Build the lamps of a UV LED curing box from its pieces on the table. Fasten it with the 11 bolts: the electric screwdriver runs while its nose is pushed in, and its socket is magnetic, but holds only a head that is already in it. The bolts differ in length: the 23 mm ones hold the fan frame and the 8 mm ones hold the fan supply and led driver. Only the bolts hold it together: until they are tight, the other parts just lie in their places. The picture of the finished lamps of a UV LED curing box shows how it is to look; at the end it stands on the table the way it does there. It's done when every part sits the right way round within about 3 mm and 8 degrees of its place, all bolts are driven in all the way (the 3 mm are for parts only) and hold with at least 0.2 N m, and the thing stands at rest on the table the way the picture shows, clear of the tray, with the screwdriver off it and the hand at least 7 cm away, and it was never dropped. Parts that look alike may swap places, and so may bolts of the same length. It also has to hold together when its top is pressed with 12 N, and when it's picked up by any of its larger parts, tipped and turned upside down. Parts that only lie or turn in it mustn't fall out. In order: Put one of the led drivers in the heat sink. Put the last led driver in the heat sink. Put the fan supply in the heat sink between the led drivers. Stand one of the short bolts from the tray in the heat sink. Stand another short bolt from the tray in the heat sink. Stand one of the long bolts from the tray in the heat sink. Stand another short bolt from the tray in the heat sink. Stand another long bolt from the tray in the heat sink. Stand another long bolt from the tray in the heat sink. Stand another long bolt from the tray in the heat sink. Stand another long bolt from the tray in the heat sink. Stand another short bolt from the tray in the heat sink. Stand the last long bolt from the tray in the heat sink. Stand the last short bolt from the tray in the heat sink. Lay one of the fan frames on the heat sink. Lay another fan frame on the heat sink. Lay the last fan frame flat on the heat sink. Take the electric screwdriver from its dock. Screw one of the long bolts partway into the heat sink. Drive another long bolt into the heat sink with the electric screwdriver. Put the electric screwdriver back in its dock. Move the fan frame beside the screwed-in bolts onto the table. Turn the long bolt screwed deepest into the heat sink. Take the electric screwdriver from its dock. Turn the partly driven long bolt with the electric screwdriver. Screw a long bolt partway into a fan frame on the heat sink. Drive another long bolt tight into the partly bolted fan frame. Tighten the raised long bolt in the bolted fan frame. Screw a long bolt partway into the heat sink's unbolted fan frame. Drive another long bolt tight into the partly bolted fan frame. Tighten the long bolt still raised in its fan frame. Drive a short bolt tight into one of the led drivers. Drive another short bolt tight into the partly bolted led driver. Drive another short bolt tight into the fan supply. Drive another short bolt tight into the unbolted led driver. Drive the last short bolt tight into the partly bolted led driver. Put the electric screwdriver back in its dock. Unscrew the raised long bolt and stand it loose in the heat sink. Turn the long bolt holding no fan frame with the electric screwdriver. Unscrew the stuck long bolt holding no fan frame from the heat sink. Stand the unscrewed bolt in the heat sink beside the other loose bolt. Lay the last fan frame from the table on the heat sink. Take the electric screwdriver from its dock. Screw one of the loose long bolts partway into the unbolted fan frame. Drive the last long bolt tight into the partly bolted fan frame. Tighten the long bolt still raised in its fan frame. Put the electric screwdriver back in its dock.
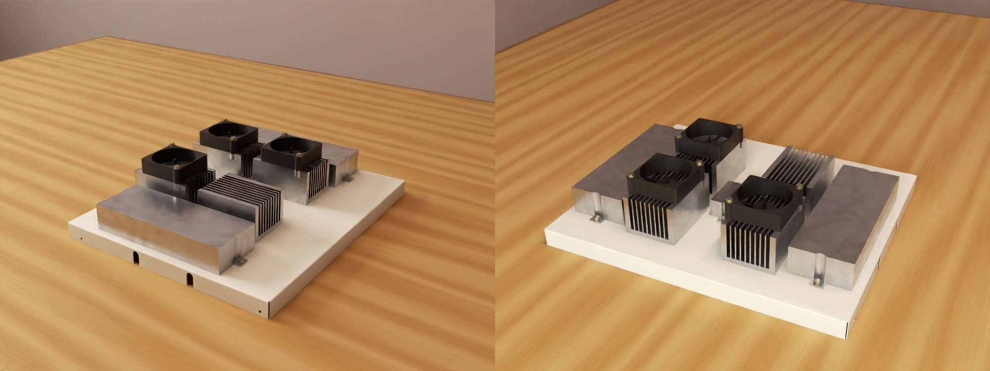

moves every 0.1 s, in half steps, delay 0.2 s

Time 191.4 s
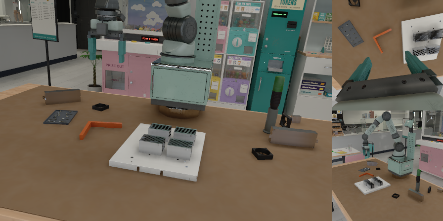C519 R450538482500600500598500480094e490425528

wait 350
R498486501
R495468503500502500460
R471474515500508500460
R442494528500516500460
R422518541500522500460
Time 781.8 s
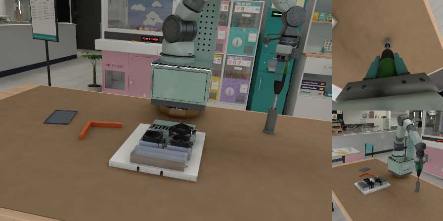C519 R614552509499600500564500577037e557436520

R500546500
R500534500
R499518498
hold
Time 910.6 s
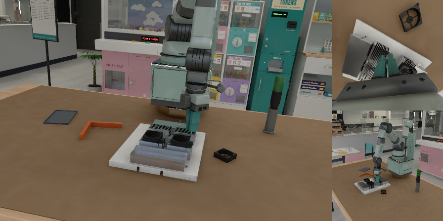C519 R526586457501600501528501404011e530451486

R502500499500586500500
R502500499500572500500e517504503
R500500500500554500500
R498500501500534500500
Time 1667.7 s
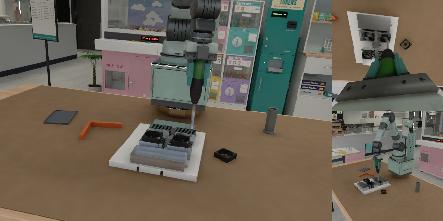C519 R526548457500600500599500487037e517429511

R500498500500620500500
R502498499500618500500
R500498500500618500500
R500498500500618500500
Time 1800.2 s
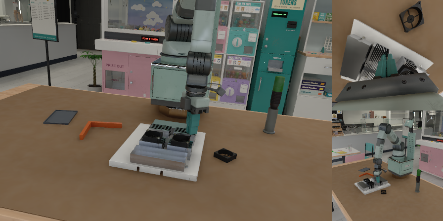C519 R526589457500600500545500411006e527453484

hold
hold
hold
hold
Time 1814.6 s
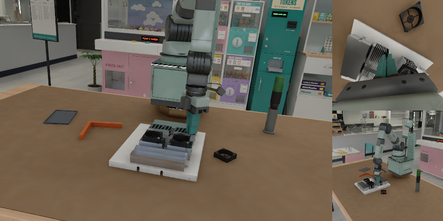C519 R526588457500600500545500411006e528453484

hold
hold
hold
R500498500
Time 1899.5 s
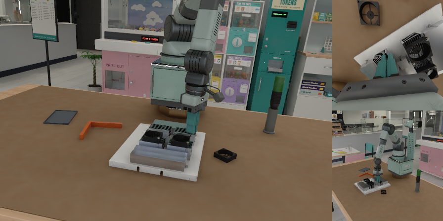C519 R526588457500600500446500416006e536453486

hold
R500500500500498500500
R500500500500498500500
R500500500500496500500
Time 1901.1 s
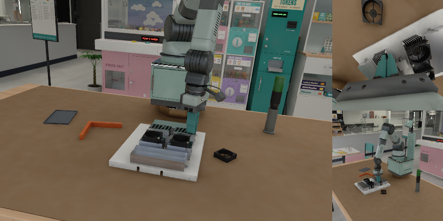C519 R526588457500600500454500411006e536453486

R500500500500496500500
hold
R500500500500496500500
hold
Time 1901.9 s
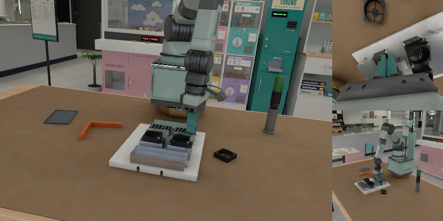C519 R526588457500600500458500409006e535453486

R500502500500496500500
hold
R500502500500496500500
hold
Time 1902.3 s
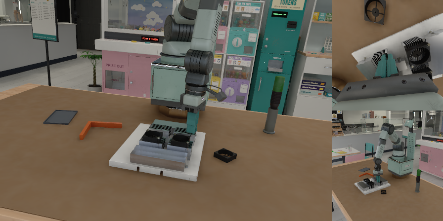C519 R526588457500600500459500409006e535453486

R500502500500496500500
hold
R500502500500496500500
hold
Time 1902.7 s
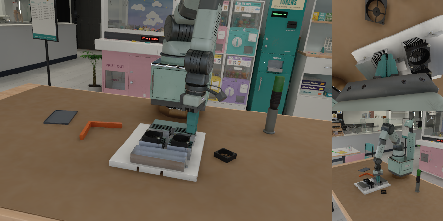C519 R526588457500600500461500408006e535453486

hold
R500502500500496500500
hold
R501502502500496500500
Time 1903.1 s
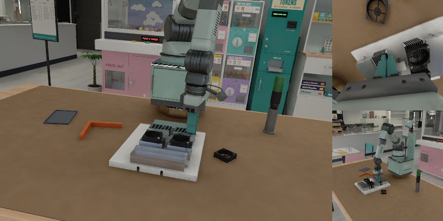C519 R526588457500600500463500407006e535453486

hold
R501502502500498500500
R500502500500498500500
R501500502502496499500
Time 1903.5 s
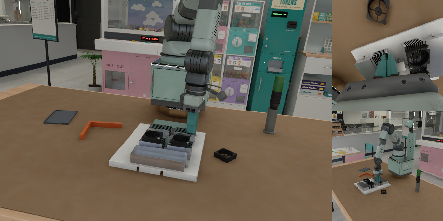C519 R526588457500600500465500406006e534453486

hold
R500500500500496500500
hold
R500500500500496500500
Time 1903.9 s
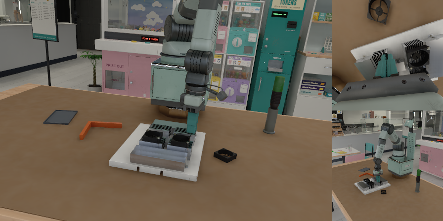C519 R526588457500600500467500406006e534453486

hold
R500500500500498500500
R500500500500498500500
R500500500500496500500
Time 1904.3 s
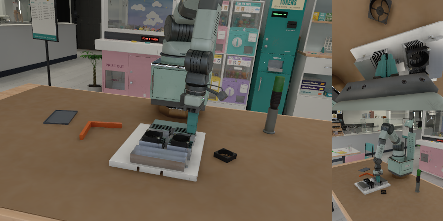C519 R526588457500600500469500405006e534453486

hold
R502500499500496500500
hold
R502500499500496500500
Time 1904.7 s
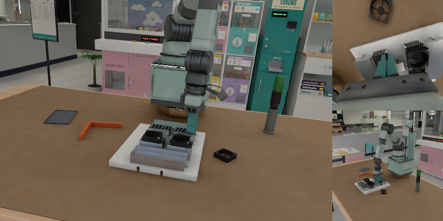C519 R526588457500600500471500404006e534453486

hold
R500502500
R500502500500498500500
R502502499500496500500
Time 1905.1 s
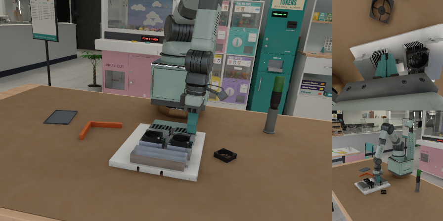C519 R526588457500600500473500404006e534453485

hold
R502502499499496498500
hold
R500502500500496500500
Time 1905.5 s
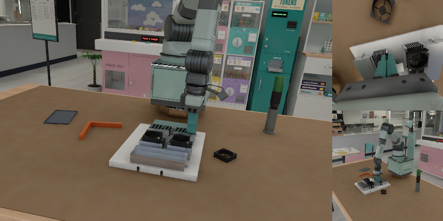C519 R526588457500600500475500403006e534453485

hold
hold
hold
hold
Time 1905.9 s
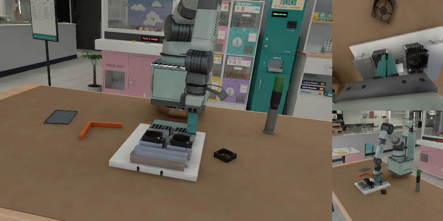C519 R526588457500600500477500403006e533453485

hold
hold
hold
R500500500500498500500
hold
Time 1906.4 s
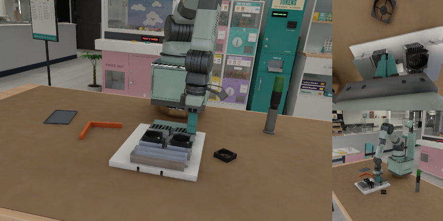C519 R526588457500600500477500403006e533453485

R500500500500498500500
R500500500500496500500
hold
R500500500500496500500
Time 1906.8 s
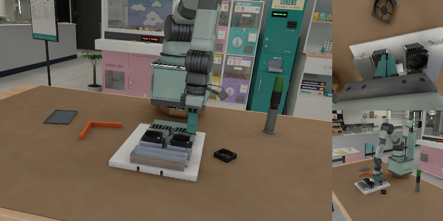C519 R526588457500600500479500402006e533453485

hold
R500502500500498500500
R500502500500498500500
R500502500500496500500
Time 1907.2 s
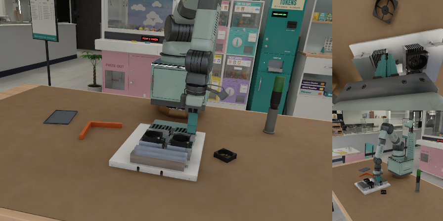C519 R526588457500600500481500402006e533453485

hold
R500502500500496500500
hold
R500502500500496500500
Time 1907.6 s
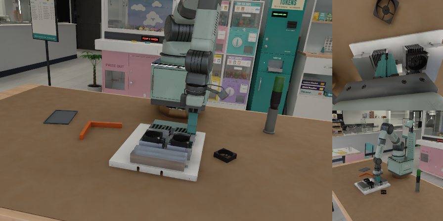C519 R526588457500600500483500401006e533453485

hold
R500502500500498500500
R500502500500498500500
R500502500500496500500
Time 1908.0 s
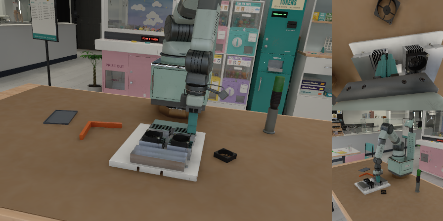C519 R526588457500600500485500401006e533453485

hold
R500502500500496500500
hold
R500502500500496500500
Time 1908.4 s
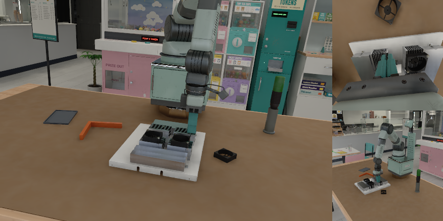C519 R526588457500600500487500401006e533453485

hold
R500502500500496500500
hold
R501502502500498500500
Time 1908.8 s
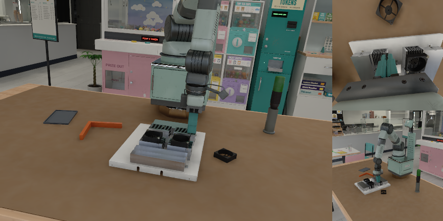C519 R526588457500600500489500401006e532453485

R500502500500498500500
R500500500500496500500
hold
R500500500500496500500
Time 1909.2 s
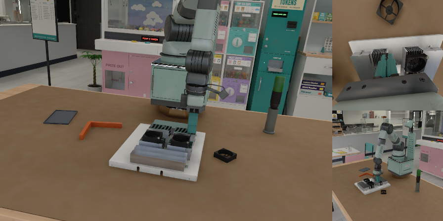C519 R526588457500600500491500400006e532453485

hold
R500500500500496500500
hold
R500500500500496500500
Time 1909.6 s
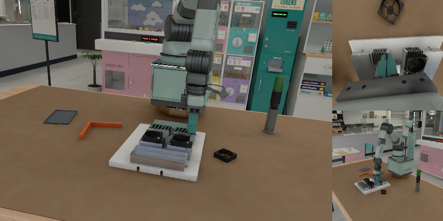C519 R526588457500600500493500400006e532453485

hold
R498500501
R498502501500496500500
hold
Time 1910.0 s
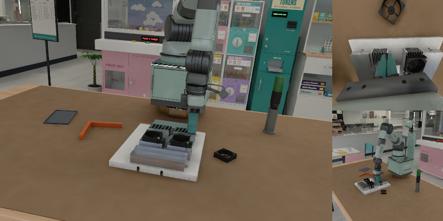C519 R526588457500600500495500400006e532453485

R498500501502496499500
hold
R498500501500498500500
R498500501500496500500
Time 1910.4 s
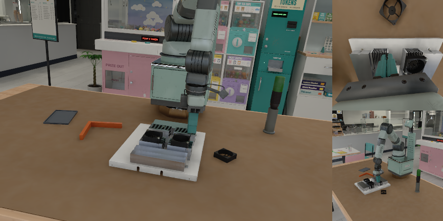C519 R526588457500600500498500400006e531453485

hold
R498500501500498500500
R498500501500498500500
R498500501500496500500
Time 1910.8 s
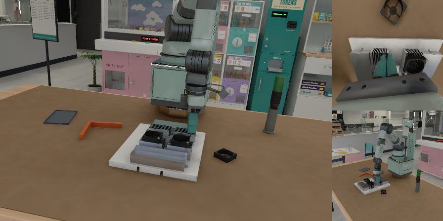C519 R526588457500600500500500400006e531453485

hold
R498500501500496500500
hold
hold
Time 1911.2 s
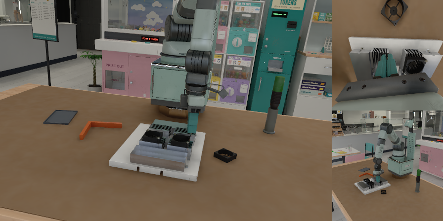C519 R526588457500600500502500400006e531452485

R500500500501498502500
R500500500501496502500
R500500500500496500500
hold
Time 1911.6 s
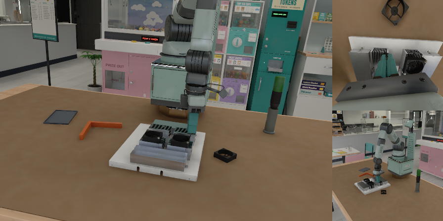C519 R526588457500600500504500400006e531453485

R498500501500496500500
hold
R498500501502496499500
hold
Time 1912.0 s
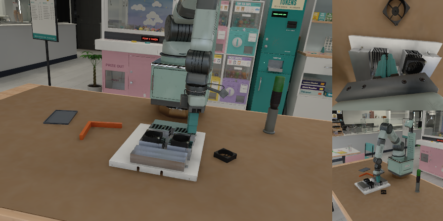C519 R526588457500600500506500400006e531452485

R498500501500498500500
R498500501500498500500
R500500500500496500500
hold
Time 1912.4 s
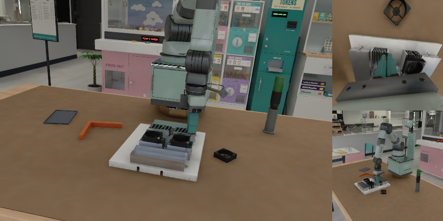C519 R526588457500600500508500400006e530452485

R500500500500496500500
hold
R500500500500496500500
hold
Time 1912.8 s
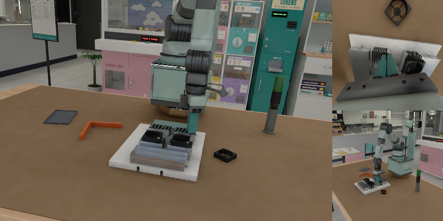C519 R526588457500600500510500401006e530452485

R500500500500496500500
hold
R500500500500498500500
R500500500500498500500
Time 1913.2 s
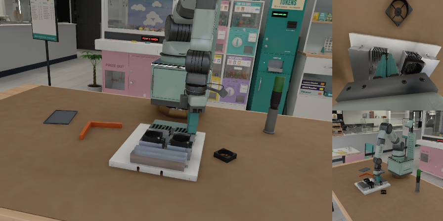C519 R526588457500600500512500401006e530452485

R500500500500496500500
hold
R498500501500496500500
hold
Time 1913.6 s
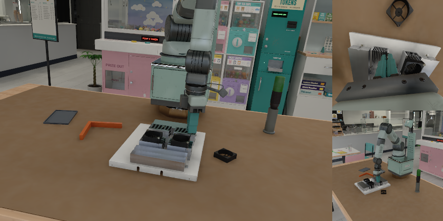C519 R526588457500600500514500401006e530452485

hold
R501500502501498502500
R501500502501496502500
R501502502500496500500
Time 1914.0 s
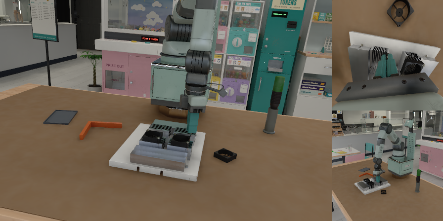C519 R526588457500600500516500401006e530452485

R501502502502496499500
hold
hold
hold
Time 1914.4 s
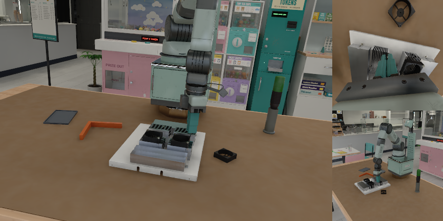C519 R526588457500600500519500402006e530452485

hold
hold
hold
hold
R501502502500498500500
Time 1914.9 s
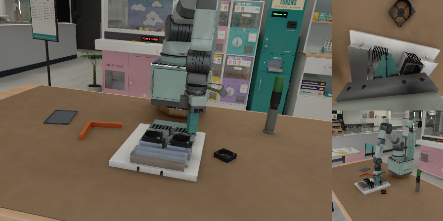C519 R526588457500600500519500402006e530452485

hold
R501502502500496500500
hold
hold
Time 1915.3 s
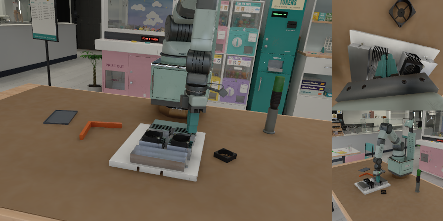C519 R526588457500600500520500402006e530452485

R501502502502498499500
R501502502502496499500
hold
R500502500500496500500
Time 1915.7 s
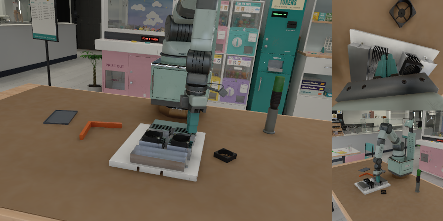C519 R526588457500600500522500402006e530452485

hold
R500502500500496500500
hold
R500502500500496500500
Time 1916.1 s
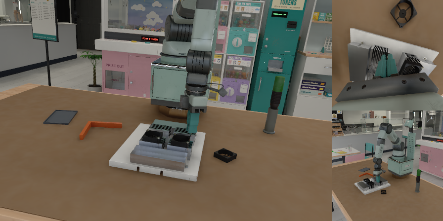C519 R526588457500600500524500403006e529452485

hold
R500502500500498500500
R500500500500498500500
R500500500500496500500
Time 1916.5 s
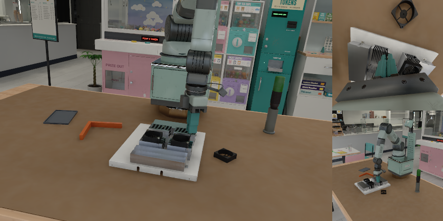C519 R526588457500600500526500403006e529452485

hold
R498502501500496500500
hold
hold
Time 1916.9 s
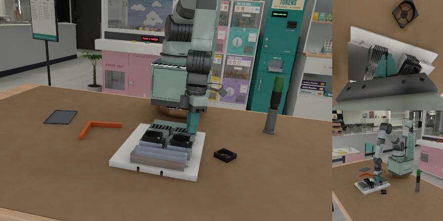C519 R526588457500600500528500404006e529452485

R498500501502498499500
R498500501502496499500
hold
R500500500500498500500
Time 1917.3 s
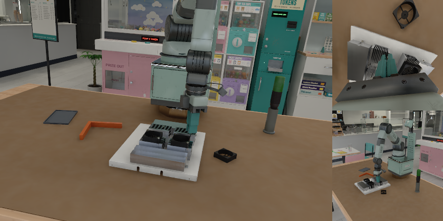C519 R526588457500600500530500405006e529452485

R500500500500496500500
hold
R500500500500498500500
R500500500500498500500
